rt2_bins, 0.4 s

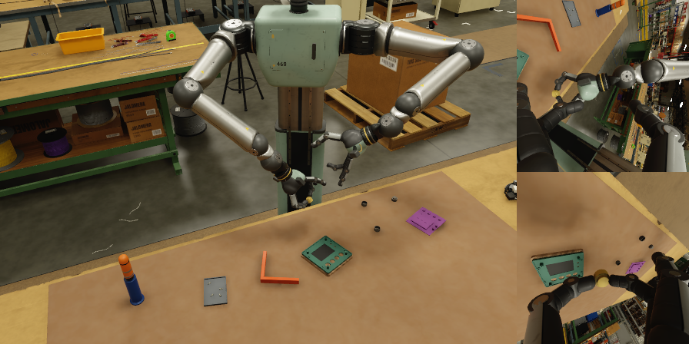R 409 71 161, -13 56 -82, -83 39 40, 17, tips 0 -19 129, 23 78 145, 0 15 131, -23 78 145. L 451 115 382, 1 -84 -54, -19 -53 83, 66, tips 0 49 145, 23 -102 129, 0 -34 136, -23 -102 129. Base. Camera 1637 118 1190, -79 -15 -59, -15 99 -5

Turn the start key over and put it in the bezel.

0 148 135 160 197 77 176 250 128 128 128 128 128 128 128 128 128 128 128 128 145 135 63 53 111 127 165 128 119 117 128 128 128 128 131 127 128 128 128 128 128 128
